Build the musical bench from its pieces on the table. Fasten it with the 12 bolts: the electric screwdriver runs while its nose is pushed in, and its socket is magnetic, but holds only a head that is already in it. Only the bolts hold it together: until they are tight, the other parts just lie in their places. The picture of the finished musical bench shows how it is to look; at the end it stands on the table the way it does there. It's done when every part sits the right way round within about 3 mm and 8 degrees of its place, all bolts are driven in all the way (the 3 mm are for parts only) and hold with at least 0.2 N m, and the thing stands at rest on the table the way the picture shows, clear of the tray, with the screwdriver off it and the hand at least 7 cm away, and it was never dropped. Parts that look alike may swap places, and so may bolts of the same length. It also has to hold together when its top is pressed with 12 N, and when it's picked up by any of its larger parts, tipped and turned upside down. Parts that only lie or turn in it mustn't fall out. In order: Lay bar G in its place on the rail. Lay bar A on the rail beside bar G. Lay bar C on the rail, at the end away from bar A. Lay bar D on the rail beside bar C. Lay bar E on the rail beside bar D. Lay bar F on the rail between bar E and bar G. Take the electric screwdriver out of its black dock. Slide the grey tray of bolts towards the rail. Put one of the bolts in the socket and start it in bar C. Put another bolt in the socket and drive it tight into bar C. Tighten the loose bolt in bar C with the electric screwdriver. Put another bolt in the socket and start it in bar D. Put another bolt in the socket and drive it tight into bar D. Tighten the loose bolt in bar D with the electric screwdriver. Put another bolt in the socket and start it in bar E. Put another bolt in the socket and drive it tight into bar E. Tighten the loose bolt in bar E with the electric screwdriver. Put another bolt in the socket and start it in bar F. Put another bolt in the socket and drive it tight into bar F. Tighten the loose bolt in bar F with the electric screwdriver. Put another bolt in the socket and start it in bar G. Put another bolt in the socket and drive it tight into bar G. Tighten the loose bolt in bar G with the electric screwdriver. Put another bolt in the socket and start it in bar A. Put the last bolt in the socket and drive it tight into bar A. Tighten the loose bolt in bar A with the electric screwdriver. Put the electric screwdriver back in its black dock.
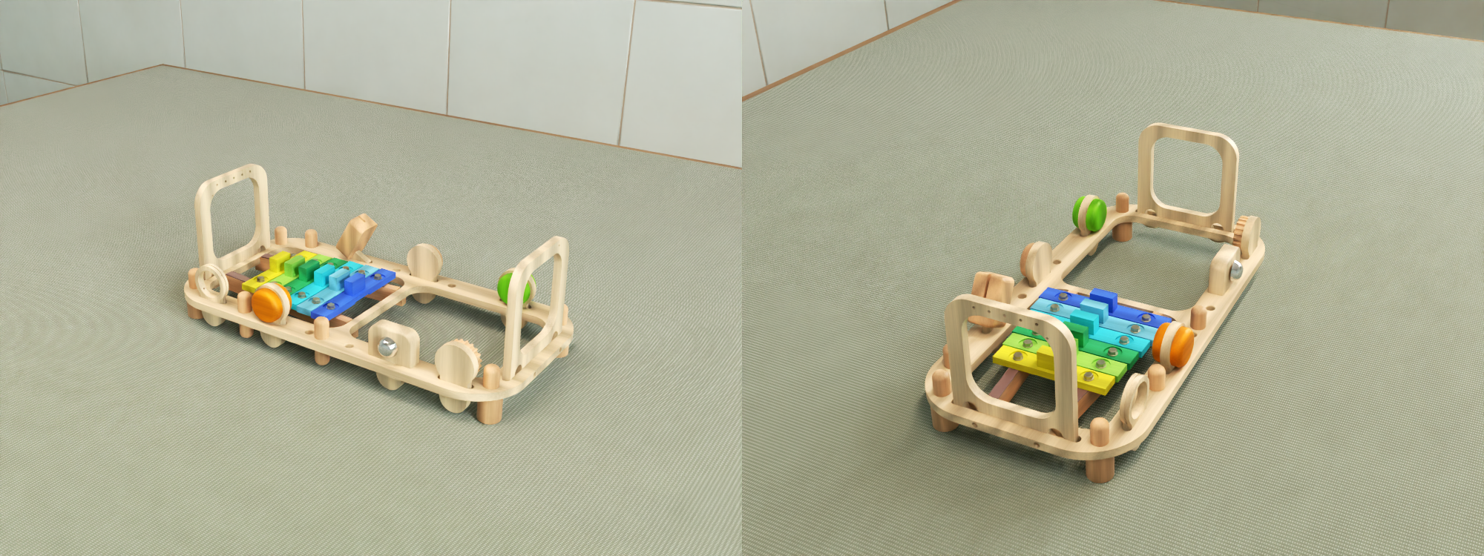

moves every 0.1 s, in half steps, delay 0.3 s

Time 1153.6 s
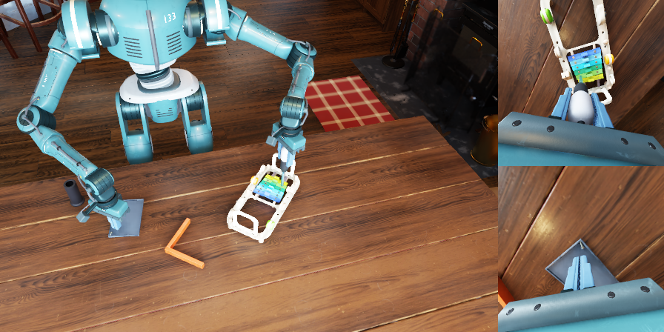C546 R399769429498600497408500540002e341701477 L532735471498600500445499583034e547681546

L498500500500478498500
L500498500500466500500
L500498500500462500500
L502498500500462500500
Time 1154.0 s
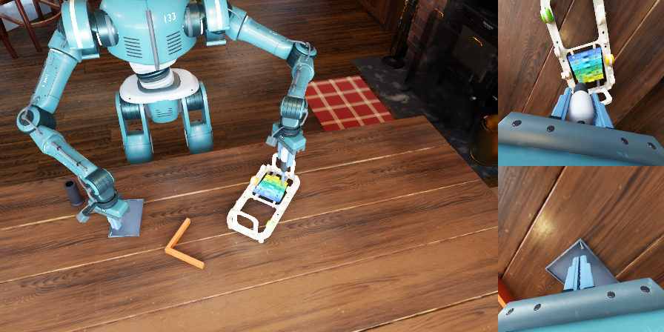C546 R399769429498600497408500540002e341701477 L532735471499600500443499582034e547681546

L502498500500462500500e502496498
L502498500500462500500
L498498500500462498500
L498498502500462498500
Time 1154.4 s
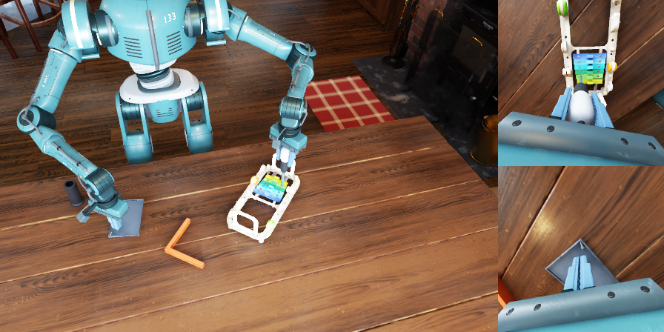C546 R399769429498600497408500540002e341701477 L532736471499600499424500565034e547682546

L500498502500462500500
L500498502500462500500
L500498500502464500500
L500498500502464500500
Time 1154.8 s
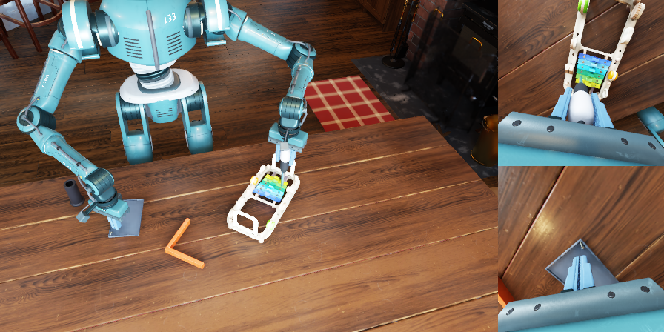C546 R399769429498600497408500540002e341701477 L532736471500600499409500541034e547682546

L502498500502462502500
L500498502500462500500
L500498502500462500500
L498498500502462500500
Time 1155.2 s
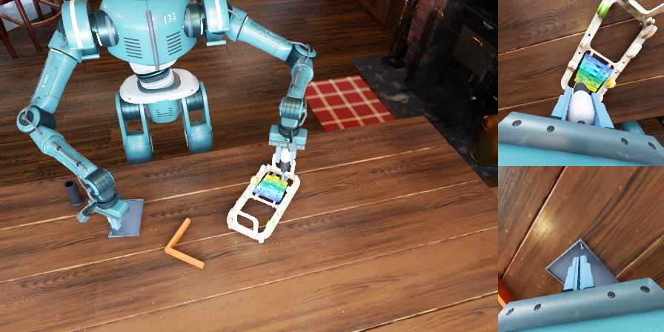C546 R399769428498600497408500540002e341701477 L533736471500600499401500512034e546683546

L498498500502462500500
L498498502500470500500
R500500500 L500498502500484502500
hold
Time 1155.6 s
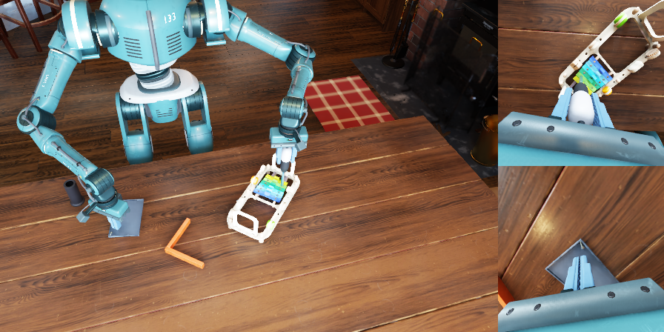C546 R399769429498600497408500540002e341701477 L533736471500600499401500487034e546683546

hold
hold
hold
hold
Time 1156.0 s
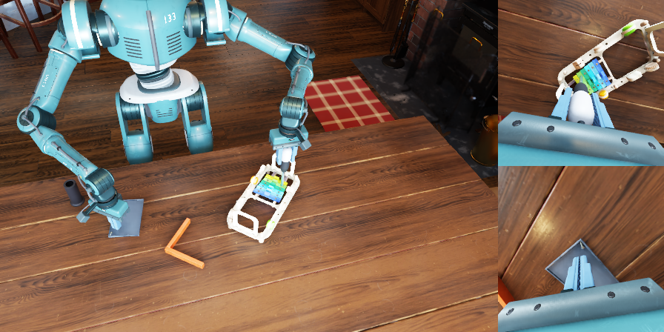C546 R399769428498600497408500540002e341701477 L533736471500600499404499473034e546684546

hold
hold
hold
hold
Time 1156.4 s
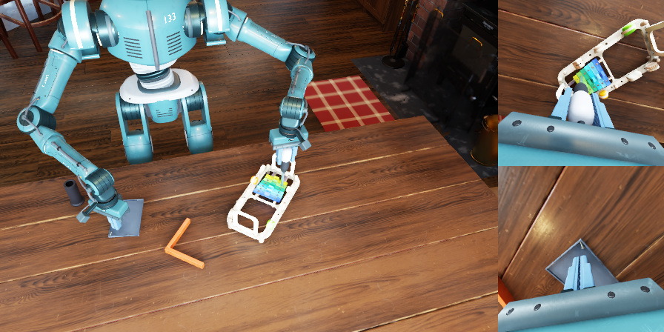C546 R399769428498600497408500540002e341701477 L533736471500600499404499473034e546684546

hold
hold
hold
hold
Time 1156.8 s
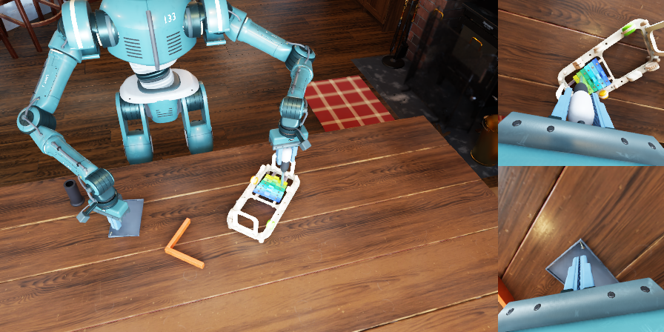C546 R399769428498600497408500540002e341701477 L533736471500600499404499473034e546684546

hold
hold
hold
hold
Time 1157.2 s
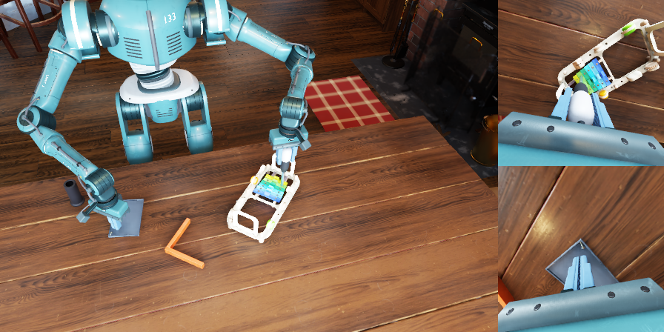C546 R399769428498600497408500540002e341701477 L533736471500600499404499473034e546684546

L500504502
L500510502
L500514502
L500514500
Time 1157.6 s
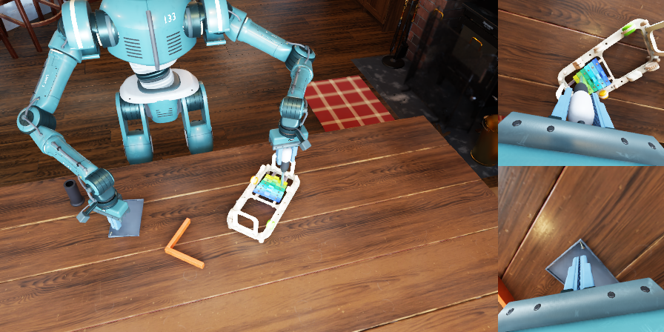C546 R399769428498600497408500540002e341701477 L533736471500600499404499473034e546684546

hold
hold
L498510502
L498512502
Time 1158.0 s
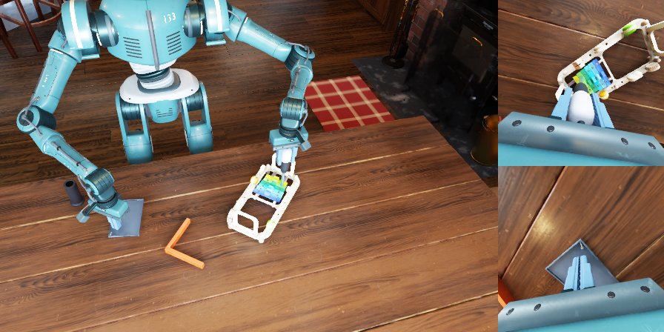C546 R399769429498600497408500540002e341701477 L533736471500600499404499473034e546684546

hold
hold
L500512502
hold
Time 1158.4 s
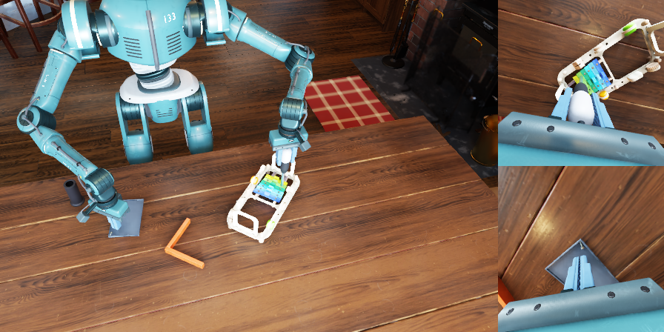C546 R399769429498600497408500540002e341701477 L533737471500600499404500473034e546684546

hold
hold
L500512502
hold
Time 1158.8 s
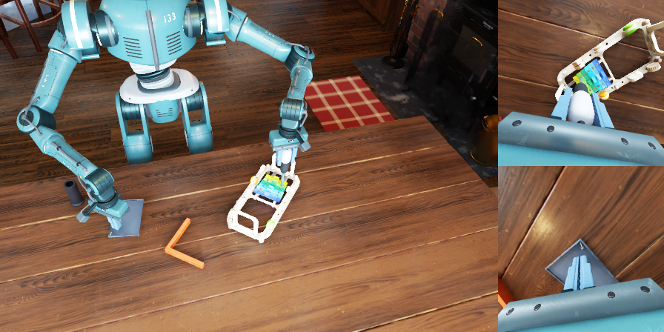C546 R399769429498600497408500540002e341701477 L533737471500600499404499473034e546684546

hold
L500512500
hold
L498512502
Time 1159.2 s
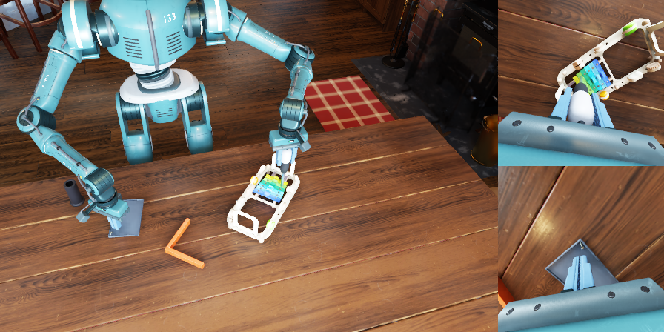C546 R399769429498600497408500540002e341701477 L533737471500600499404499473034e546684546

hold
hold
hold
L500512500
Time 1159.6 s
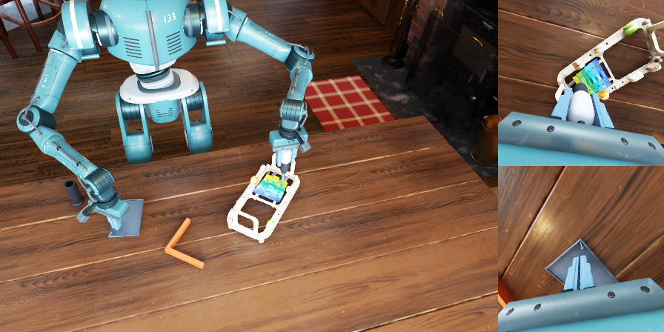C546 R399769429498600497408500540002e341701477 L533737471500600499404500473034e546684546

hold
hold
hold
hold
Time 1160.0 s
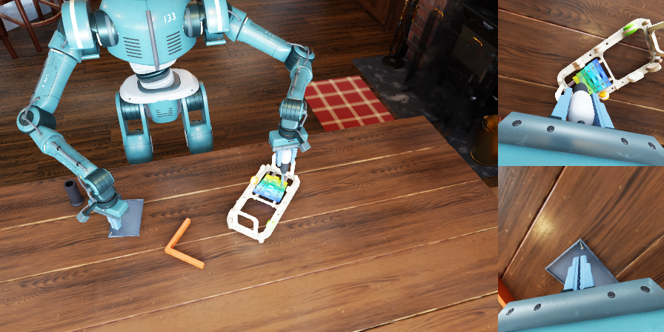C546 R399769429498600497408500540002e341701477 L533737471500600499404500473034e546684546

hold
hold
Le480548504
hold
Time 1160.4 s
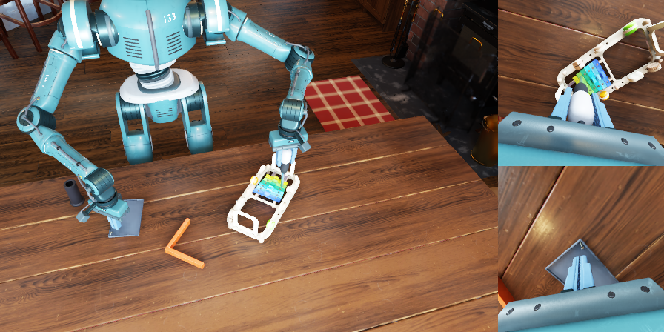C546 R399768429498600497408500540002e341701477 L533737471500600499404500473034e546684546

L500514502
hold
hold
hold
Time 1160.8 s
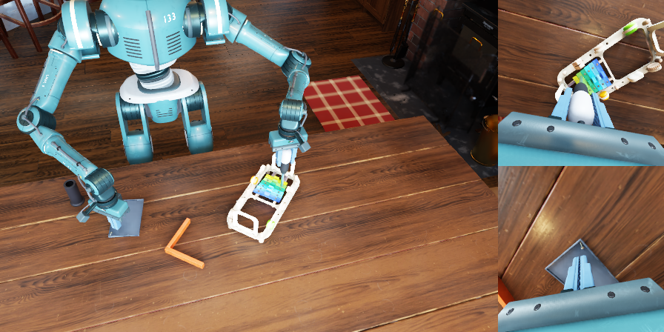C546 R399769429498600497408500540002e341701477 L533737471500600499404500473034e543690545

hold
hold
hold
hold
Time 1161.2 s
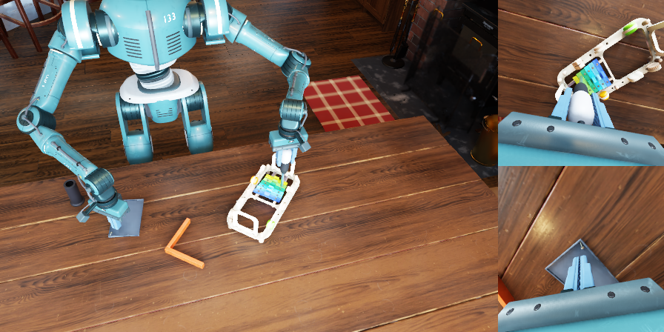C546 R399768429498600497408500540002e341701477 L533737471500600499404499473034e543690546

hold
hold
hold
hold
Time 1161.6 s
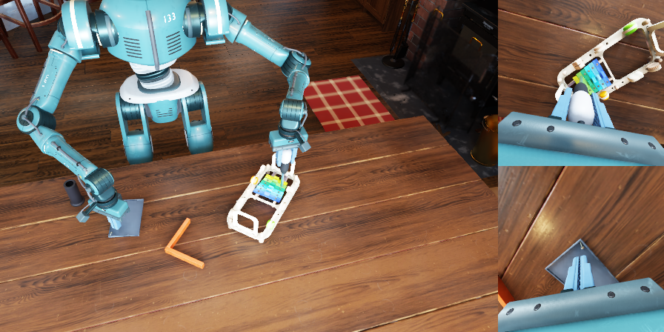C546 R399768429498600497408500540002e341701477 L533737471500600499404499473034e543690546

hold
hold
hold
hold
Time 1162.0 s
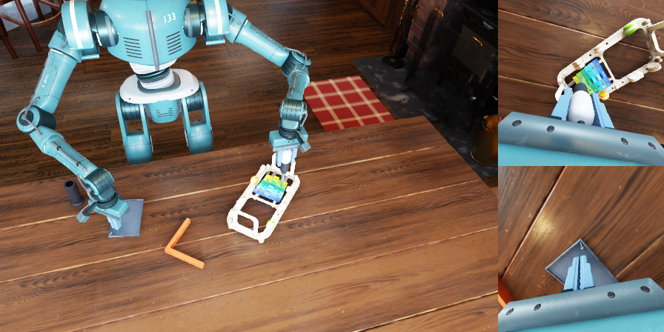C546 R399768429498600497408500540002e341701477 L533737471500600499404499473034e543690546

hold
hold
hold
hold
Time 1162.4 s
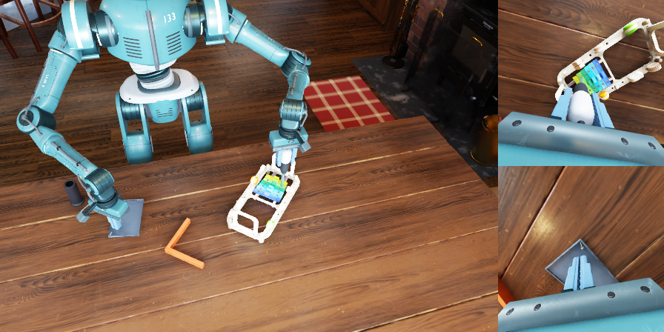C546 R399768429498600497408500540002e341701477 L533737471500600499404499473034e543690546

hold
hold
hold
hold
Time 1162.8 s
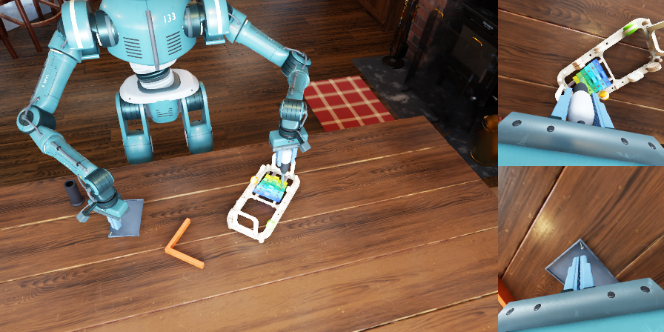C546 R399768429498600497408500540002e341701477 L533737471500600499404499473034e543690546

hold
hold
hold
hold
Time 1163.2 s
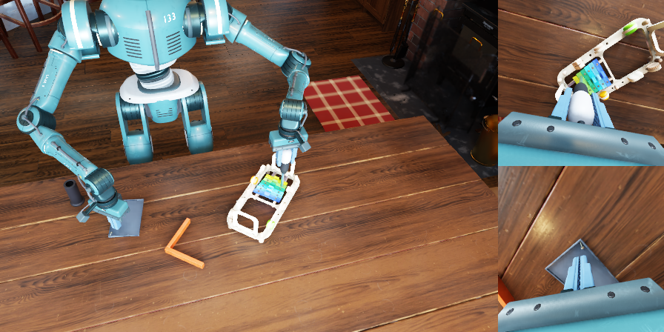C546 R399768429498600497408500540002e341701477 L533737471500600499404499473034e543690546

hold
hold
hold
hold
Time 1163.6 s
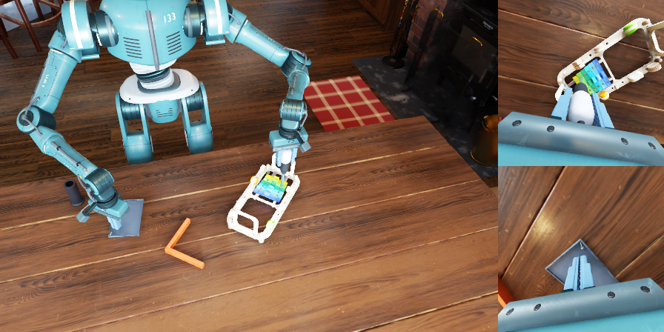C546 R399768429498600497408500540002e341701477 L533737471500600499404499473034e543690546

hold
hold
hold
hold
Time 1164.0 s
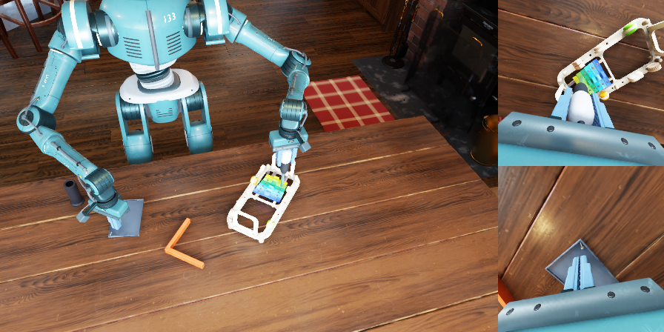C546 R399768429498600497408500540002e341701477 L533737471500600499404499473034e543690546

hold
hold
hold
hold
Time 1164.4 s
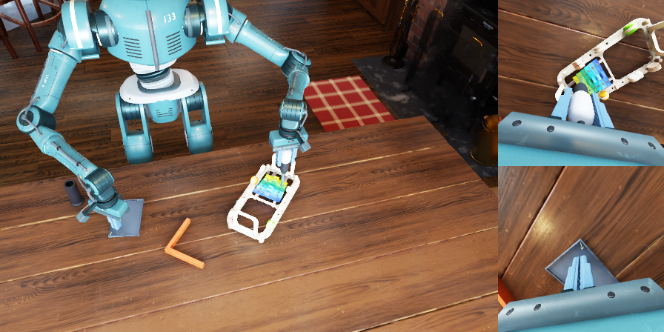C546 R399768429498600497408500540002e341701477 L533737471500600499404499473034e543690546

hold
hold
hold
hold
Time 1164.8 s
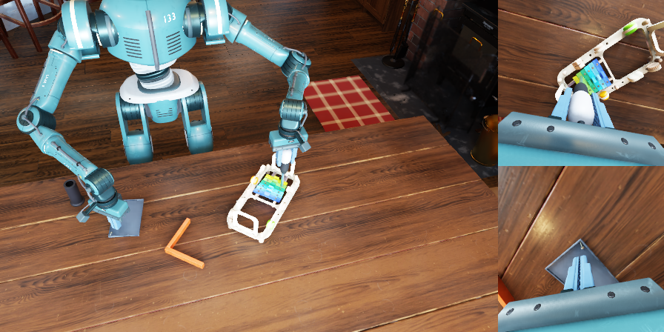C546 R399768429498600497408500540002e341701477 L533737471500600499404499473034e543690546

hold
hold
hold
hold
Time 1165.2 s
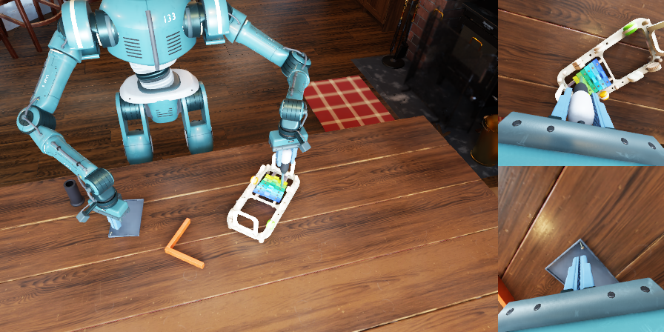C546 R399768429498600497408500540002e341701477 L533737471500600499404499473034e543690546

hold
hold
hold
hold
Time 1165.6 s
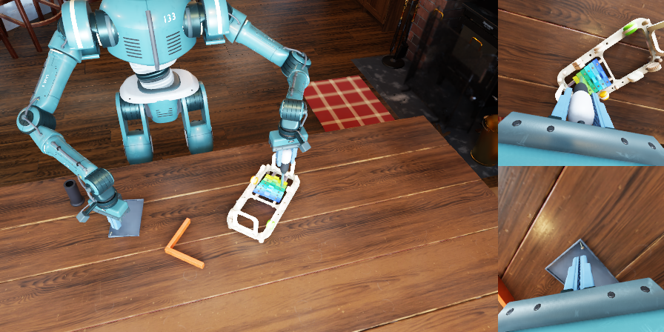C546 R399768429498600497408500540002e341701477 L533737471500600499404499473034e543690546

hold
R500496500
R502492500 L500510502
R507486505504504499500 L500508502
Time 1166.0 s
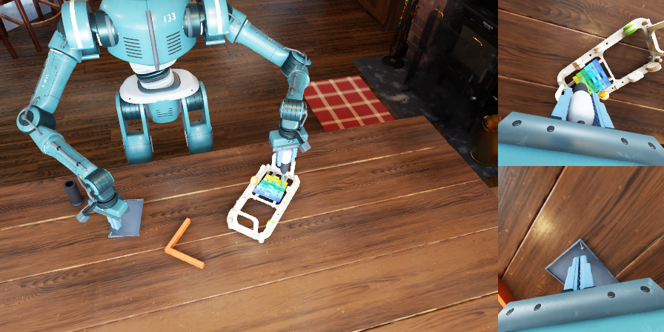C546 R399768429498600497408500540002e341701477 L533737471500600499404499473034e543690546

R517482513513510495500 L500504502
R532478529526518487500 L494502501501500496500
R549478542539528478500 L486500501502500489500
R569484560551538468500 L477502498503500481500
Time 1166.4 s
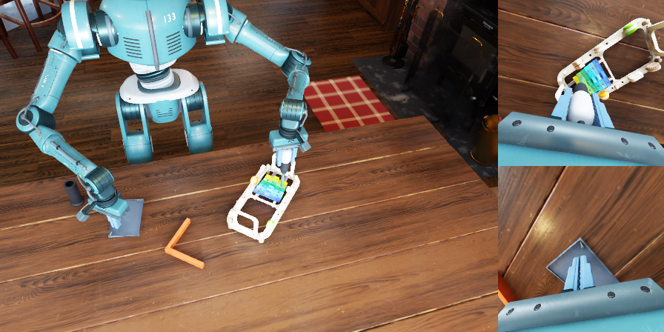C546 R400767429499600498409500541002e341701476 L533737471500600499404499473034e543690546

R587488571559546456500 L471504499501500475500
R595488573559552446500 L465506499503500471500
R595482569556554440500e496554554 L463506499502500469500
R596480565551552435500 L460508502502500467500e479508467
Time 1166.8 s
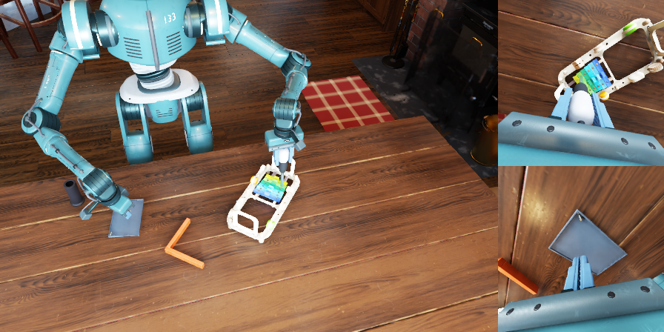C546 R409763437516596523418500558002e345703477 L531736471508600499404507473034e543690544

R594480557542550433500 L462508503500500469500e483500467
R589482550533546437500 L469504500501500475500e488494468
R579486542522538447500 L479496498501500484500
R569490532513528463500 L483482497500500490500e498484480
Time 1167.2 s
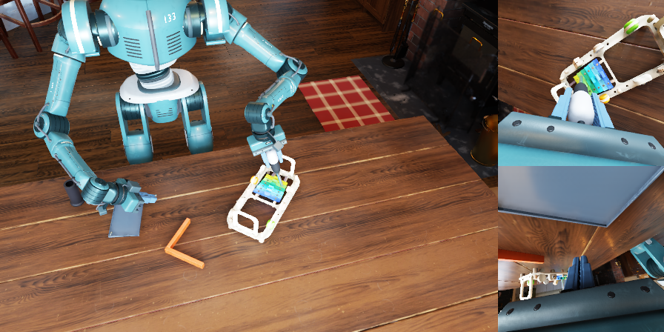C546 R429760452563565542445499584002e346714487 L524737471532595501409531474034e539692538

R562496525508518476500 L488468500500500498500e507470484
R552500517 L492448500499500504500e516454489
R545504512 L491434498500500510500e521444492
R532504508500500500500 L487428498499500518500e522436496
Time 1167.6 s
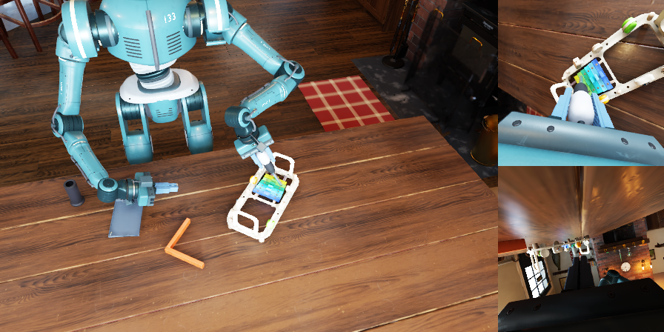C546 R446757461591528529470498595002e349726504 L519737471545589501414544474034e537691532

R522504506 L487430498499500529500e523436506
R511504504 L475440497499500537500e522444510
L462454495498500543500e518452511
L444470492500500541500
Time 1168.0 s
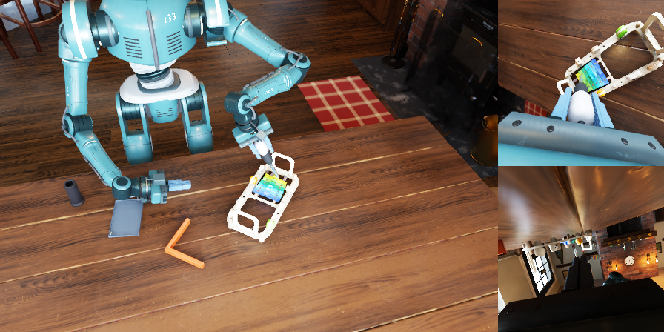C546 R455757464594523526473498596002e356728506 L517724470538592501411537474034e540680530

L428484495499500535500
L409498495498500523500e483508473
L398502491500500510500
L391504486
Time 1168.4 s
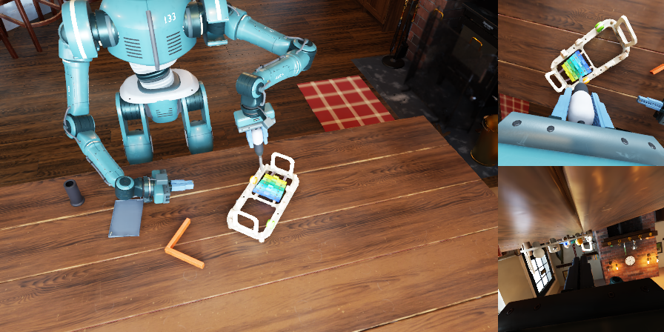C546 R457758464594523526473498596002e357729506 L509715469511599500404510473034e544671531

L391508486
L393512486
L396514487
L402512490
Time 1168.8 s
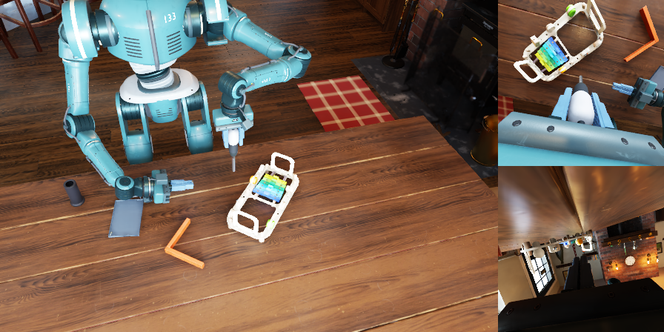C546 R457758464594523526473498596002e357729506 L488715467501600499404500473034e538673522

L415510492e447504457
L438508494
L460504493
L479502496
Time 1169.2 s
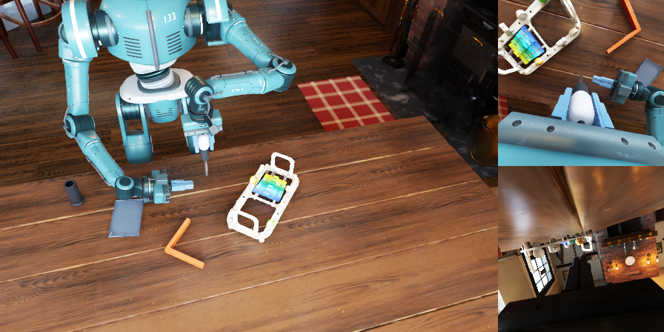C546 R457758464594523526473498596002e357729506 L466718465501600500404501473034e525676509

hold
hold
hold
hold
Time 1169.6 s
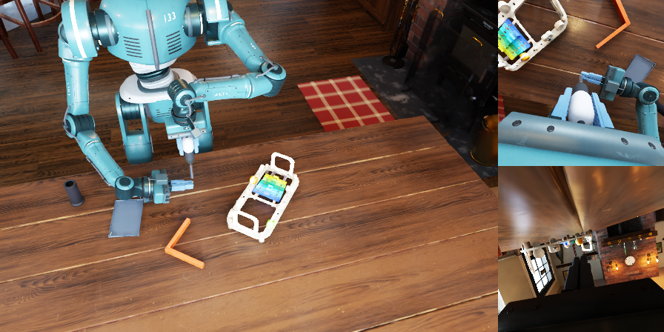C546 R457758464594523526473498596002e357728506 L457719463501600499404500473034e518677504

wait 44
L500500500
L500510502
L501522504
L501522504
L498514502
